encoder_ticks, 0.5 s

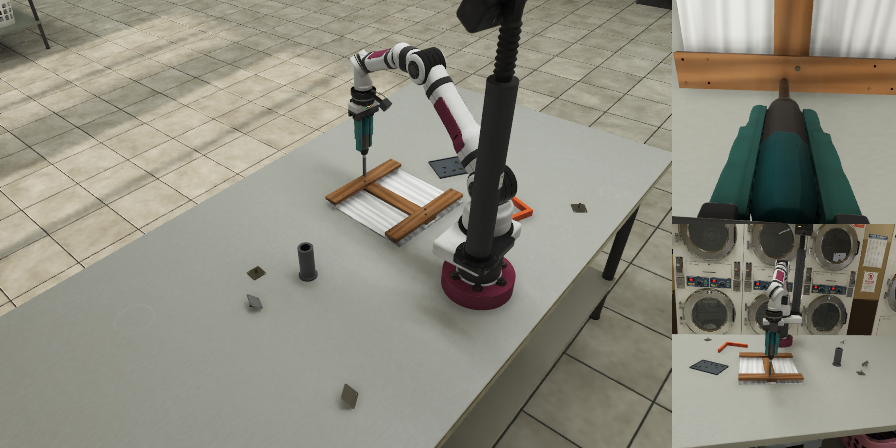R joints 17 48 66 -22 78 -32, 487 -152 141, 0 1 -100, 13 99 1, 27. Camera -442 906 975, 55 -55 -62, -73 -68 -5
2247,2590,2800,1800,2937,1680,27

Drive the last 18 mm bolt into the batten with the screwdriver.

2246,2595,2808,1804,2921,1687,0
